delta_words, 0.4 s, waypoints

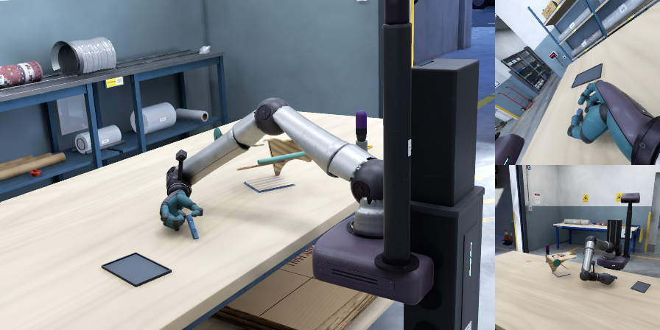R -181 576 1490, 64 26 -73, -75 0 -66, 14, tips 18 27 106, 17 67 107, 7 44 67, -10 42 58, -22 41 53. Base. Camera 622, -2 28 96, 100 6 0

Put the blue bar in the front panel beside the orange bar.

R left 2 up 2 away 3 open 1t499499500i500501500m500500507r500498508l501497505 B500500500
